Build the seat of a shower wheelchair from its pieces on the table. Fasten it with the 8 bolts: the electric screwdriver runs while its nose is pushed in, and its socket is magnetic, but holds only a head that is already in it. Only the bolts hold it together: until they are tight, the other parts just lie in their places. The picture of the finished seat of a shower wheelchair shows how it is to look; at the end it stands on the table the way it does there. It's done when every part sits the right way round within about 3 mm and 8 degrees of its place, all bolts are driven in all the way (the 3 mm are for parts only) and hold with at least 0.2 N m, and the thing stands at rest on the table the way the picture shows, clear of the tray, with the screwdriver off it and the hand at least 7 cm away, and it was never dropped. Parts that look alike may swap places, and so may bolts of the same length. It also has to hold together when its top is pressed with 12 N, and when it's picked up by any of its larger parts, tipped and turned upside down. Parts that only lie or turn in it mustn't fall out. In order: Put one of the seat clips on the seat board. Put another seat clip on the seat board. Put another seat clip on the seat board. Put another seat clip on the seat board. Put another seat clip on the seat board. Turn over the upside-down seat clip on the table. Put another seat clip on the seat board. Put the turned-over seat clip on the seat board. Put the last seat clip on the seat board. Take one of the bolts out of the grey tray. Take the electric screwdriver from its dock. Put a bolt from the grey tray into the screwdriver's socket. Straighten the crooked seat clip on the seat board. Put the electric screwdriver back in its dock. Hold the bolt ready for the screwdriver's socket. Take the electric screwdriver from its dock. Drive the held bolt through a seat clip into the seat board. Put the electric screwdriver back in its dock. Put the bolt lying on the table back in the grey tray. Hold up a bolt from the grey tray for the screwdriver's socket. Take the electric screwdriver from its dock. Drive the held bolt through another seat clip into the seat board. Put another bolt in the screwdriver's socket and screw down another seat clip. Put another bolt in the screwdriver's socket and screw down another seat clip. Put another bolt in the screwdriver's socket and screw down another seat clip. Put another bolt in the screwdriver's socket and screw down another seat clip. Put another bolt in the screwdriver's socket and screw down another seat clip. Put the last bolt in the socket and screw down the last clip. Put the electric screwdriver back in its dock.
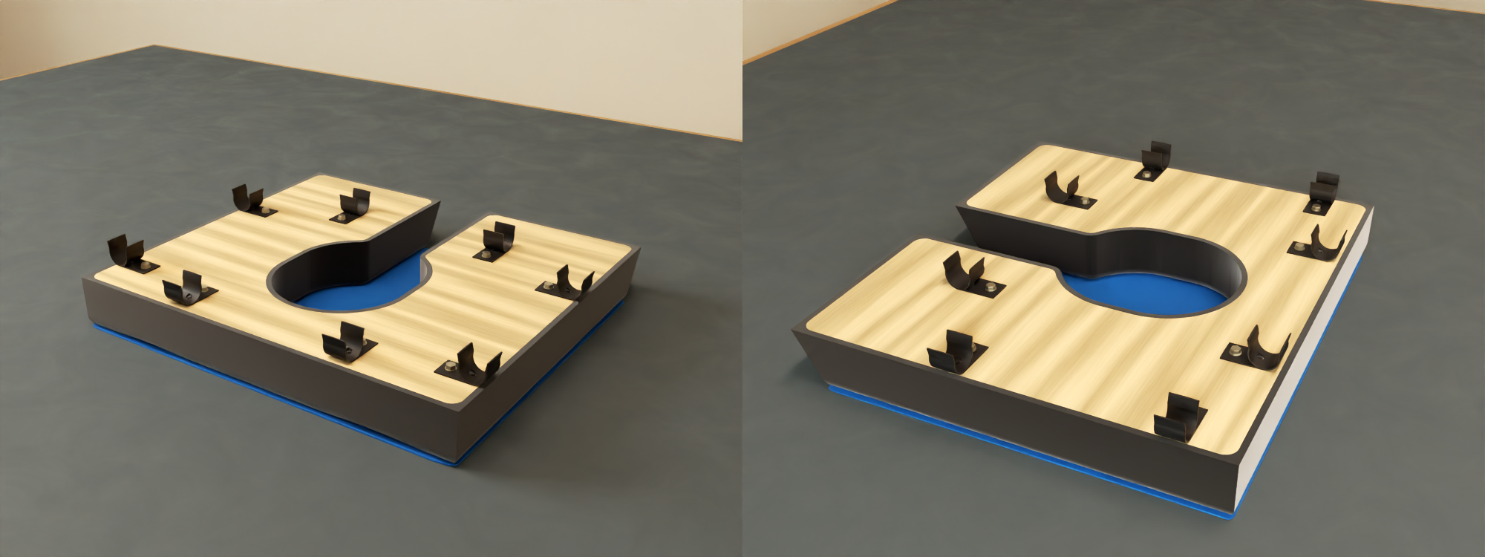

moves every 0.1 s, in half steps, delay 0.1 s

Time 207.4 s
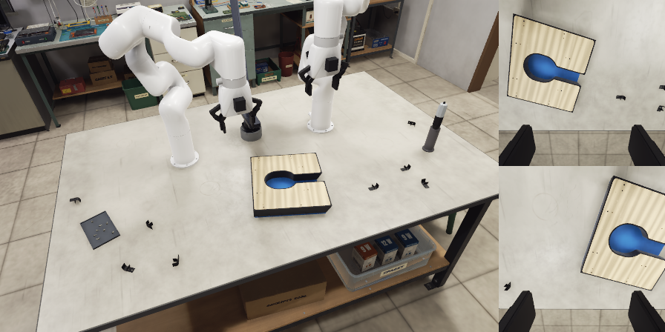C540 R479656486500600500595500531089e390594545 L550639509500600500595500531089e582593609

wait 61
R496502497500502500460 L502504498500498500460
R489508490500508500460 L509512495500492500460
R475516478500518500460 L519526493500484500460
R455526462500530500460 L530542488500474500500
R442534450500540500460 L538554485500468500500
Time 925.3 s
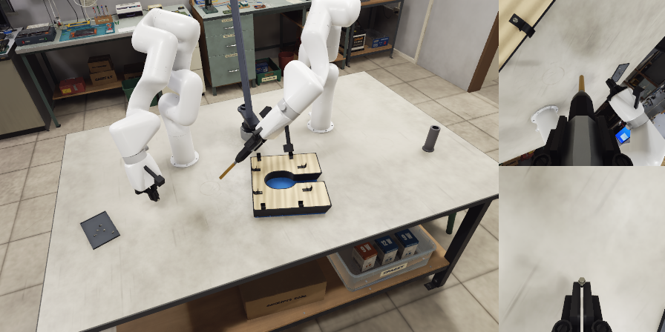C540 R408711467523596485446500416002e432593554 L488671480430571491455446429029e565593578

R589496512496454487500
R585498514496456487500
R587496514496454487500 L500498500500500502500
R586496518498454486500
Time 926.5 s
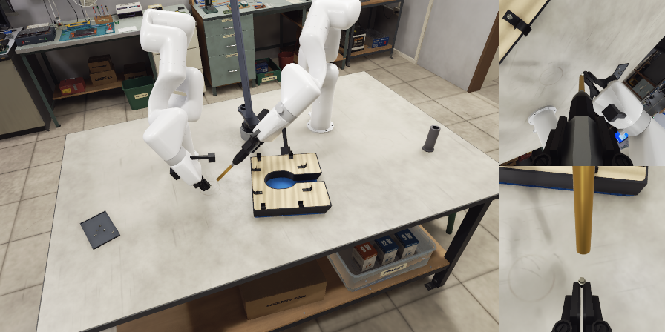C540 R446708474544589506513500401002e428593557 L488672480430570491455446429029e565593577

hold
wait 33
L496502499
L486508500
L476514501
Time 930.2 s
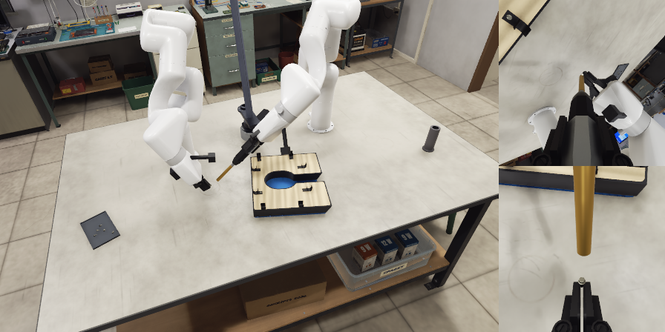C540 R446709474545589506513500401002e428593557 L487673479430570491455446429029e565593576

L470518500
L476518497
L484516498
R500498500 L490508499
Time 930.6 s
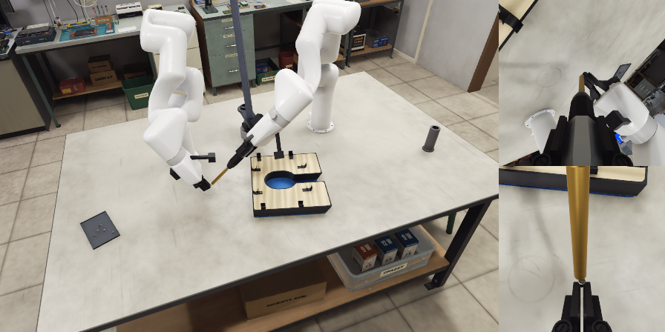C540 R446709474545589506513500401002e428593557 L481677479430570491455446429029e565594573

L494504499
L496504499
L496506499
hold
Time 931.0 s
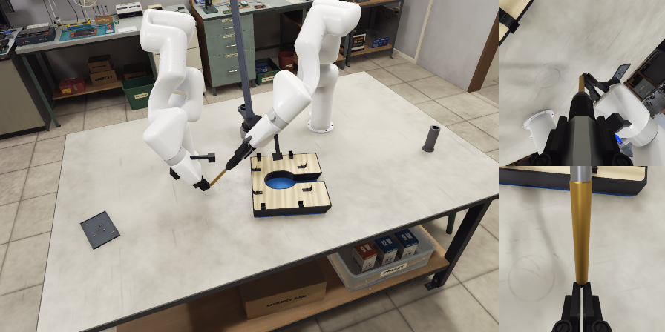C540 R445709474544589506513500401002e428593557 L481677479429570491455446429029e564595572

L496504501
hold
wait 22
L498502502490508499500
L500502500476522497500
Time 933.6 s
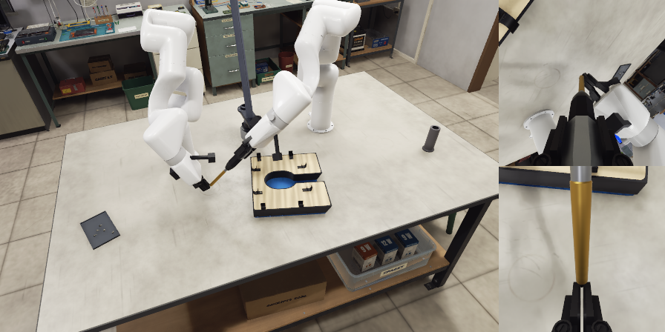C540 R445709474544590506513500401002e428593557 L481677479429570491453445431029e564595572

L500502500462538495500
L500504500448552493500
L498502500443558492500
L498502502437562491500
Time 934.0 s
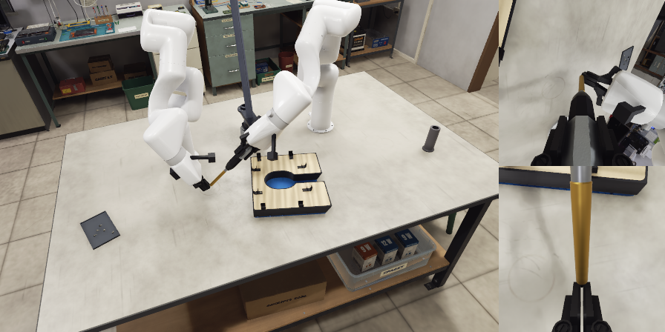C540 R445709474544590506513500401002e428593557 L481677479430571492434431471029e565595571

L498502502440558494500
L497502504444554494500
L500500502458542494500
L500500502472528496500
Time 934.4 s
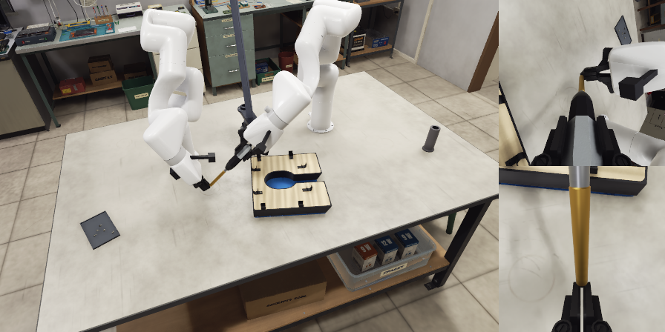C540 R446708474544589506513500401002e428593557 L481677479430571491430433524029e565595572

L500502500486514498500
L498502500
hold
R500498500 L498504500
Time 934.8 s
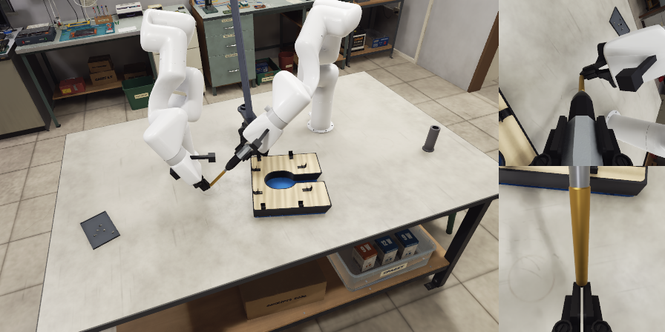C540 R446709474544589506513500401002e428593557 L481678479430571491431435532029e565595571

hold
hold
hold
hold
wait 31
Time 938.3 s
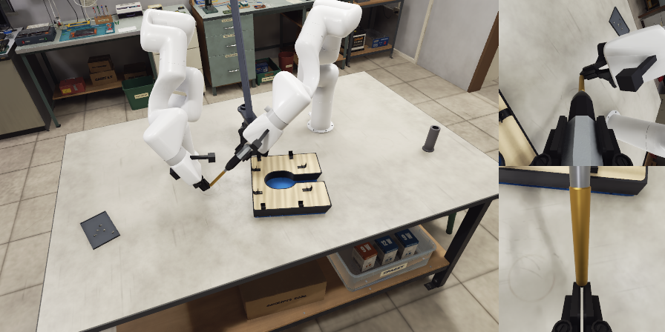C540 R445709474544590506513500401002e428593557 L481678479430571492431435532029e565595571

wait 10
R502500500500500498503
hold
L504496501
L514484502
L528470502500498500500
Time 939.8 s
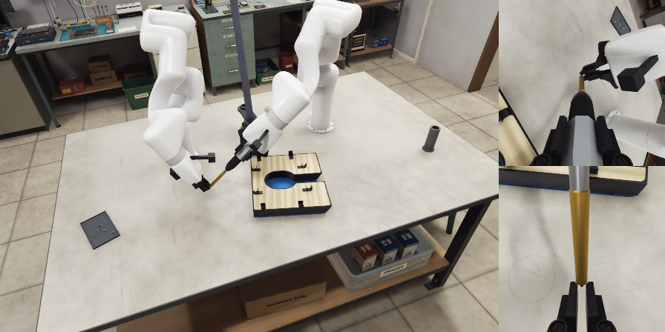C540 R446709474545589506513500401008e428593557 L481678480430571491431436532029e565594572

L541460497503492492500
L547452492504486484500
L551452485505480476500
L554458477507476475500
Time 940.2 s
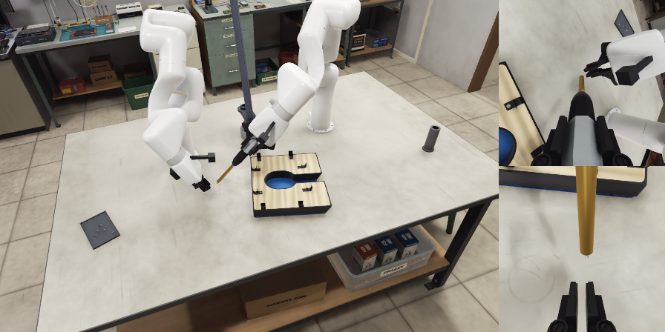C540 R446709474545589506513500401008e428593557 L491669478439578487422442524029e565592580

L556472475510474473500
L560480474510474473500
L562486476512476473500
L562490476512476471500
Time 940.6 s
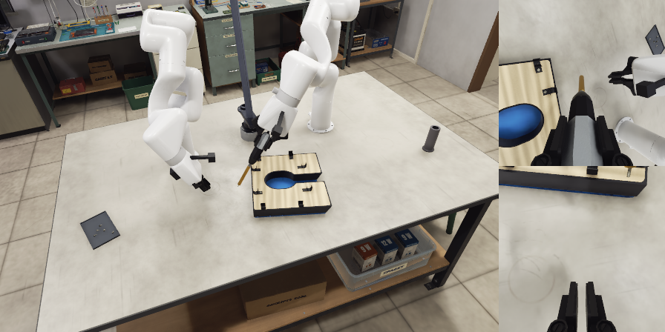C540 R446709474545589506513500401008e428593557 L502664474457589484410458505029e566592581

L568494473514476472500
L568498473516478472500
L568502473516478472500
L564502474516478472500
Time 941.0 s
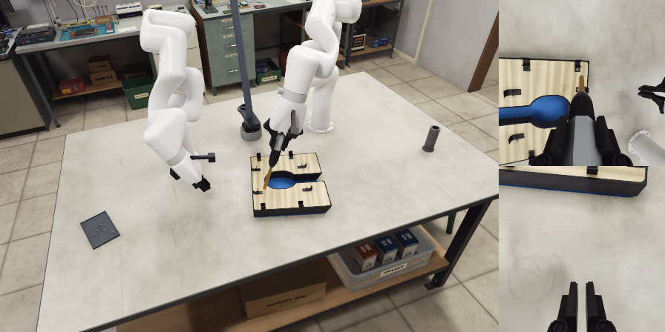C540 R446709474545589506513500401008e428593557 L515664469476596488404475488029e567593575

L564506476518478474500
L558522478517480476500
L547546480515484482500
L526556487510492489500
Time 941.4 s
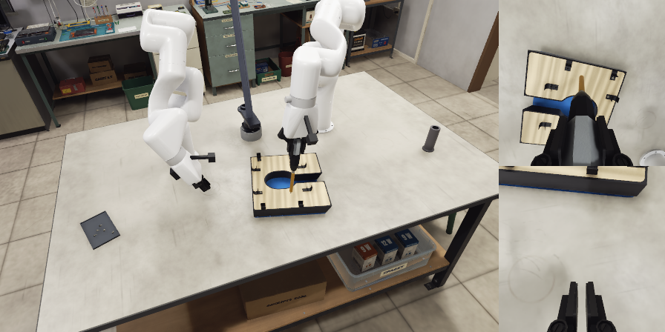C540 R446709474545589506513500401008e428593557 L528667464495600497404495471029e567597565

L513548494505496495500
L503528496
L498512502
L498504502
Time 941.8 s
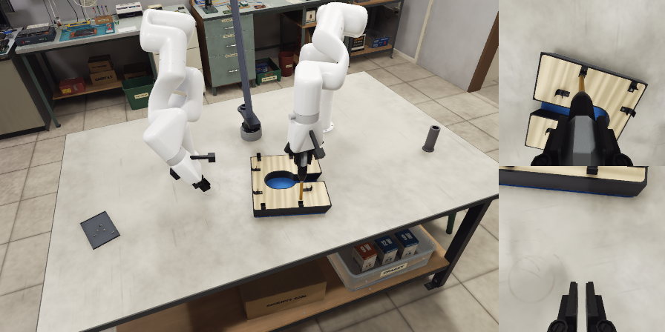C540 R446709474545589506513500401008e428593557 L530676462499600500405499469029e567599562

hold
hold
hold
hold
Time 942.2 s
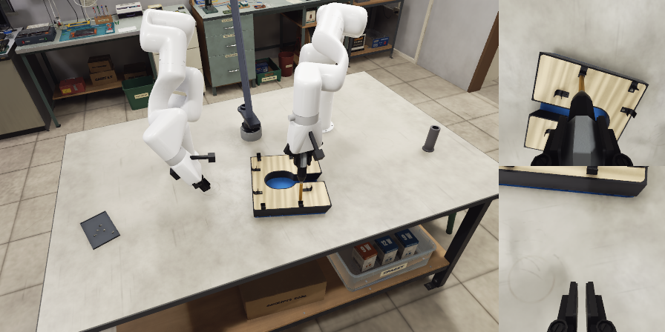C540 R446709474545589506513500401008e428593557 L530676463499600500405499469029e568599562

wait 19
L502498498
L505498497502500502500
L505498497
hold
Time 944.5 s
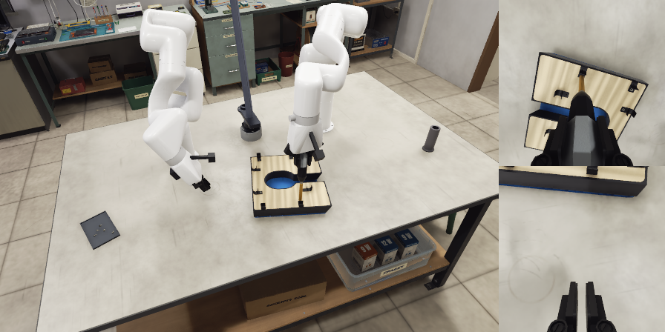C540 R446709474545589506513500401008e428593557 L531676462498600501405498469029e568599561

L498498500
hold
L500502500
hold
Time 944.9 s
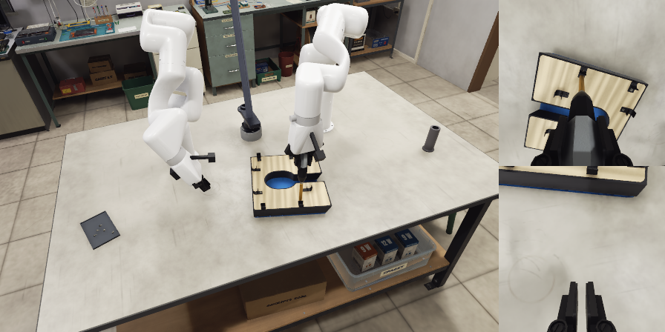C540 R446709474545589506513500401008e428593557 L530676462498600501405498469029e568599561

L500504500
L500504498
hold
hold
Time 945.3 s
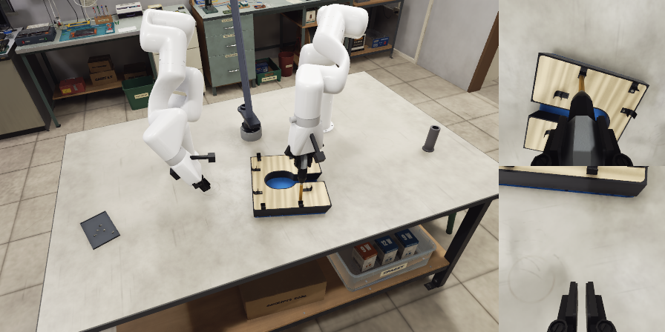C540 R446709474545589506513500401008e428593557 L530677462498600501405499469029e568599561

hold
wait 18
L500500500
L500502500
L500504500
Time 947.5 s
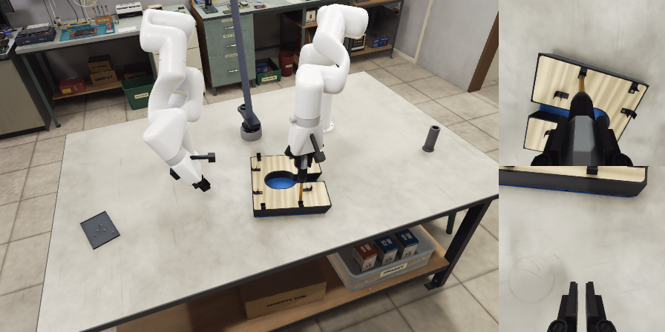C540 R446709474545589506513500401008e428593557 L530677462498600501405498469029e568599561

hold
L500504500
hold
L500506502
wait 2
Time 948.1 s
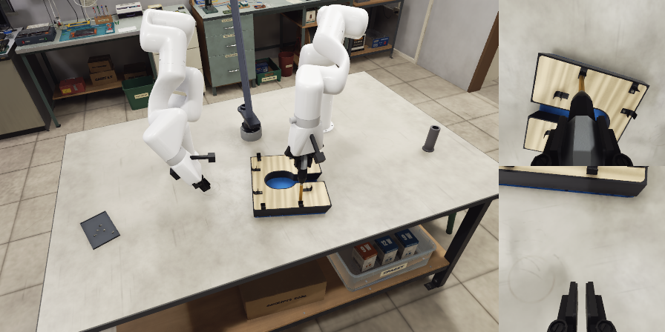C540 R446709474545589506513500401008e428593557 L530677462498600501405499469029e568599561

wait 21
R496500497500502502500 L500506500
R488500496499508508500 L500508500
R475500493500516516500 L500510500
R459502488500528526500 L502512502
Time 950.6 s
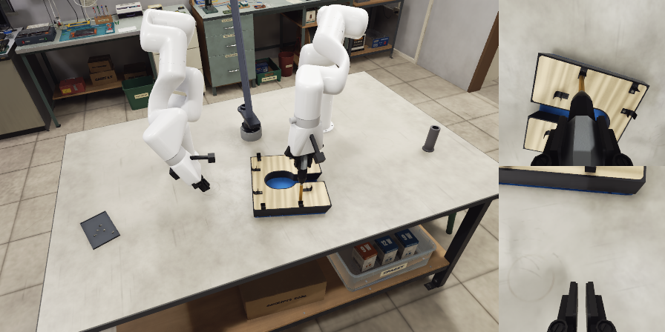C540 R444709474542591504509500400008e429594559 L530678462498600501405499469029e568599560

R444504484499538534500
R431504487501546536500e543518526
R421504489506552533500 L502510502
R419502487506554527500
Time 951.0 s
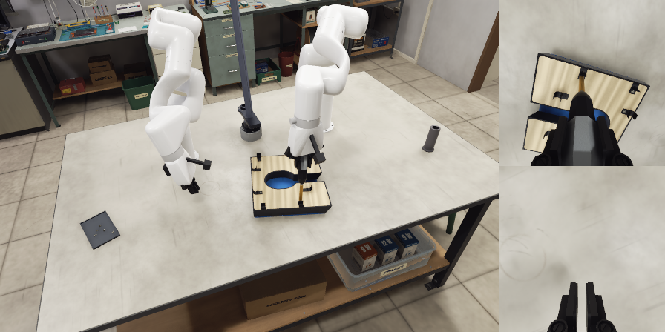C540 R430709471518598496477501403008e436597563 L530678462498600501405498469029e568599561

R416500482507558521500
R414498480506560515500e525500463 L502512500
R412498480507562511500 L500512502
R411502484505562507500
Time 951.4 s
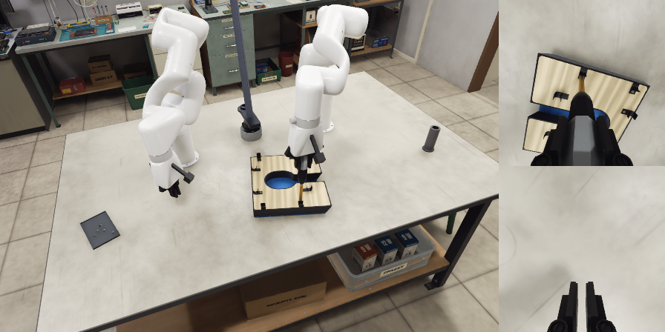C540 R415709468506600496444501417008e440596556 L530678462498600501405498469029e568599560

R409500484503562505500
R413502486504560503500e487490446
R414500482501562504500
R412504482502564502500
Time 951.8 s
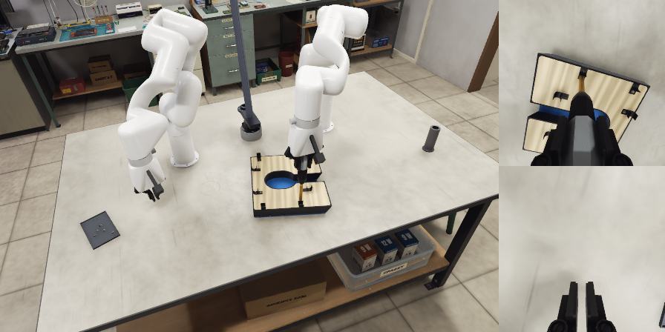C540 R397709465502600498414501449008e437594545 L530678462498600501405498469029e568599561

R412506482502562502500
R412508480504562503500
R416512481504560503500 L500510502
R414516480504562501500
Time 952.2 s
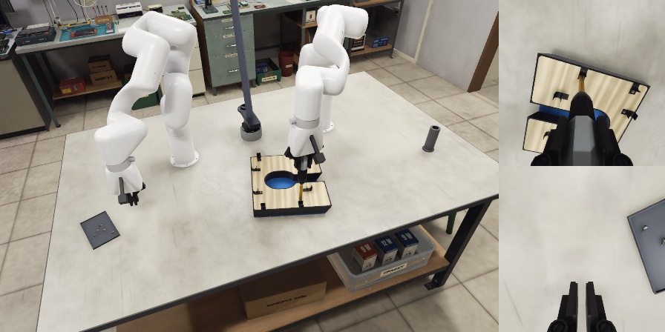C540 R379711461500600500400500491008e423592534 L530678462498600501405498469029e568599561

R416520482504562501500
R416524482504562501500 L498510502
R424530484504558499500
R429542486506554499500
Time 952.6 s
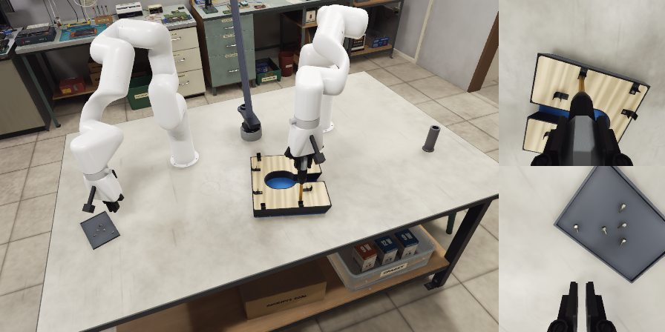C540 R362715457501600502406500534008e395594533 L530678462498600501405499469029e568599560

R451546489504540499500
R476544497e441528488
R494532499502506500500 L500510502
R504518499
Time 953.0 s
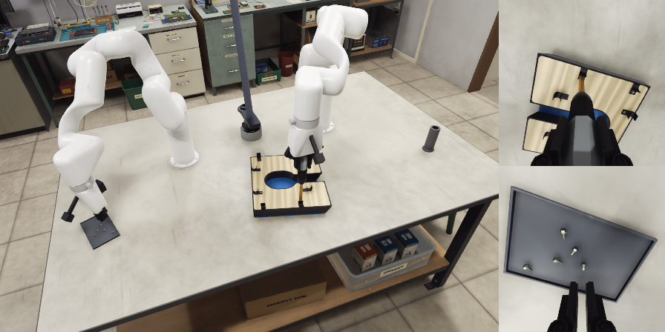C540 R353724456504600505417500555008e381599531 L530678462499600501405499469029e568599560

hold
L500510500
R500500500
hold
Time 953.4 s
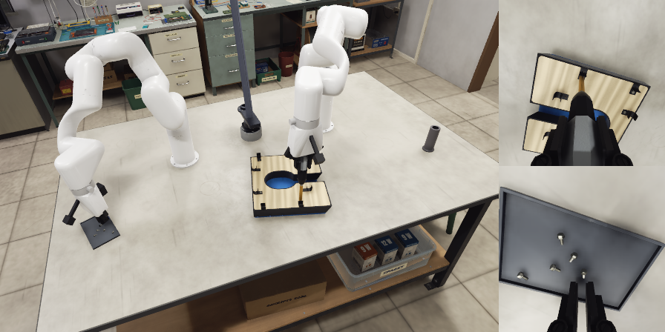C540 R353725456503600505417500555008e380600530 L530679462498600501405499469029e568599560

L502510502
hold
hold
hold
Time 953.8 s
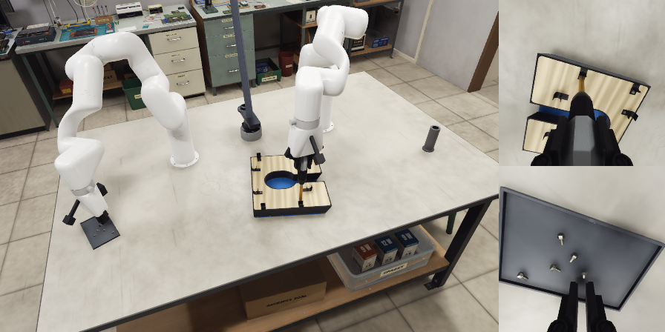C540 R353725456503600505417500555008e380600530 L530679462498600501405498469029e568599560

hold
hold
hold
hold
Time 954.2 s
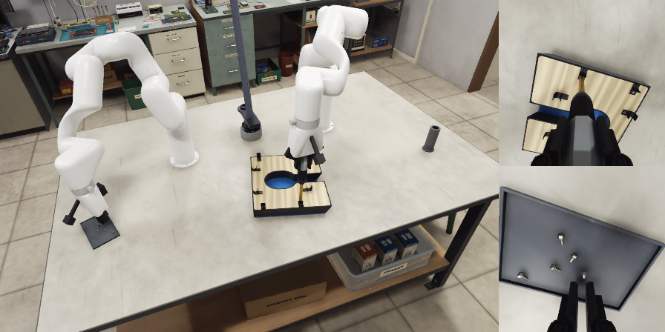C540 R353725456503600505417500555008e380600530 L530679462498600501405498469029e568599560

hold
hold
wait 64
R498502500
R498504500
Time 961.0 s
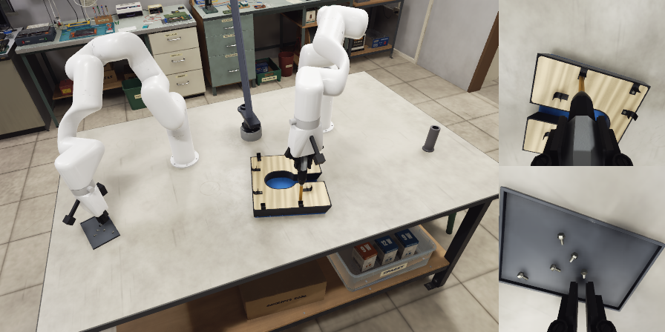C540 R353725456503600505417500555008e380600530 L530679462498600501405498469029e568599560

R496508499
R498508498
R498508500
R498508500
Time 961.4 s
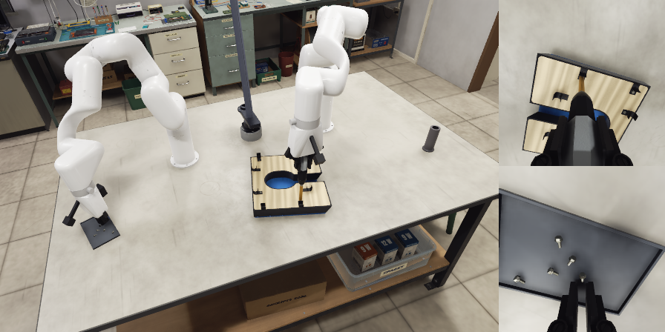C540 R352727456503600505417500555008e379601530 L530679462498600501405498469029e568599560

R498508502
R500506502
R500502500
hold
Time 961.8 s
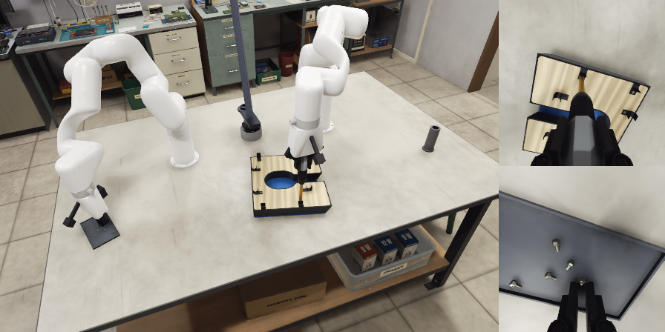C540 R352728456503600505417500555008e378601529 L530679462498600501405498469029e568599560

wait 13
R500502500
hold
hold
R500504500
hold
hold
hold
hold
hold
hold
hold
hold
R500504500500500500497
hold
hold
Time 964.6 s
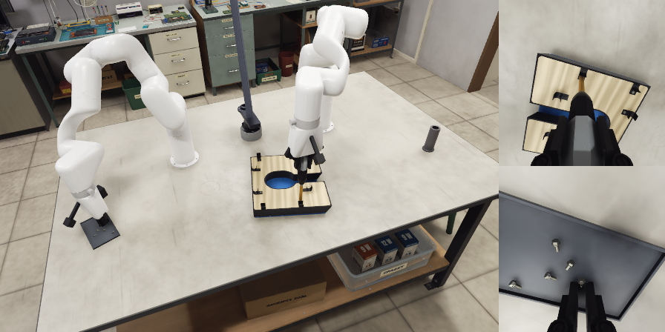C540 R352728456503600505417500555007e378601529 L530679462498600501405498469029e568599560

R500504502500500500503
hold
hold
hold
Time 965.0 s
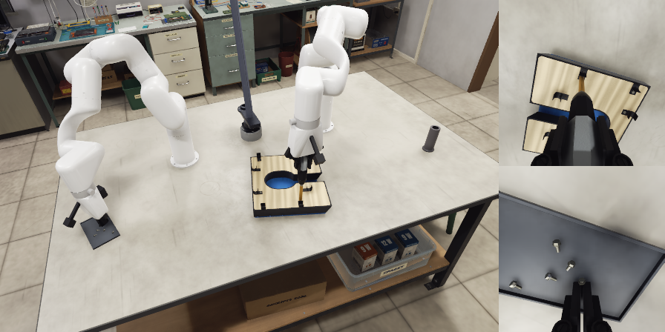C540 R352728455503600505416500555002e378601529 L530679462498600501405498469029e568599560

hold
hold
hold
hold
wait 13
